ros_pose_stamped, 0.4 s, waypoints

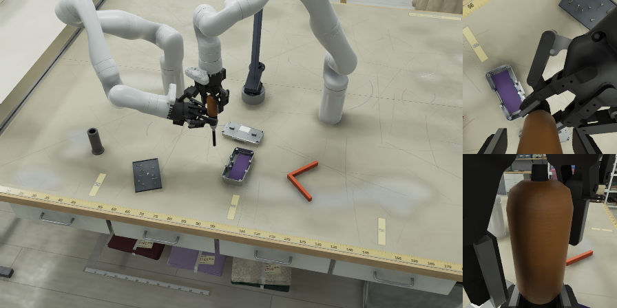R 401 -81 225, -25 91 -34, 97 26 0, 30. L 399 -72 286, 0 0 -100, -50 -87 0, 62. Camera 1592 259 1328, -68 -15 -72, -21 98 -1
right_pose: {position: {x: 0.4012, y: -0.0805, z: 0.2252}, orientation: {x: -0.497, y: -0.649, z: -0.349, w: 0.458}}
right_gripper: {position: 0.0297}
left_pose: {position: {x: 0.3989, y: -0.0722, z: 0.2855}, orientation: {x: -0.966, y: 0.259, z: -0.001, w: 0.001}}
left_gripper: {position: 0.0625}

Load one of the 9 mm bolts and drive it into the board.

right_pose: {position: {x: 0.4012, y: -0.0806, z: 0.2251}, orientation: {x: -0.497, y: -0.649, z: -0.350, w: 0.458}}
right_gripper: {position: 0.0001}
left_pose: {position: {x: 0.3990, y: -0.0723, z: 0.2855}, orientation: {x: -0.966, y: 0.259, z: -0.002, w: 0.000}}
left_gripper: {position: 0.0005}
